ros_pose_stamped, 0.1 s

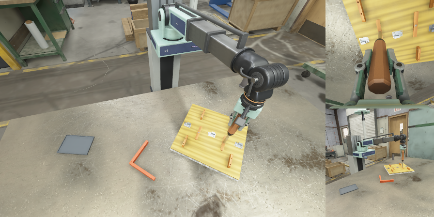R 796 25 183, 1 0 -100, -78 -63 -1, 27. Base. Camera 1029 -334 670, -61 16 -77, 26 96 -1
pose: {position: {x: 0.7961, y: 0.0246, z: 0.1830}, orientation: {x: -0.903, y: 0.429, z: -0.007, w: 0.002}}
gripper: {position: 0.0272}
base: {forward: 0.0000, left: 0.0000, turn_left: 0.000}

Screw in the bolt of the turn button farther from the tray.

pose: {position: {x: 0.7964, y: 0.0246, z: 0.1776}, orientation: {x: -0.903, y: 0.429, z: -0.007, w: 0.001}}
gripper: {position: 0.0095}
